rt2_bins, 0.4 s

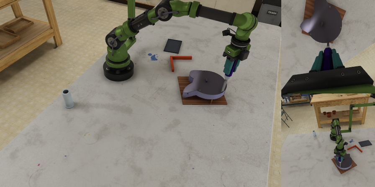R 555 20 205, 1 0 -100, 54 84 0, 28. Camera 542 -841 811, -31 64 -70, 90 44 1

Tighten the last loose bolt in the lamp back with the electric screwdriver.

0 128 129 125 128 128 128 255
